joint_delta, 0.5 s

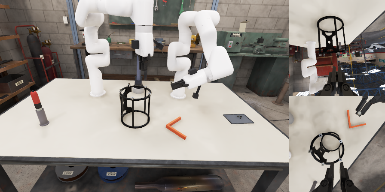R joints 30 9 16 85 -3 86 107, 429 38 355, 0 0 -100, 87 50 0, 13. L joints -20 -7 4 139 63 87 39, 423 214 248, -1 -92 -39, 99 -5 10, 4. Camera 1145 40 559, -89 1 -46, 0 100 3

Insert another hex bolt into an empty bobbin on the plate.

L580507565528699484550496
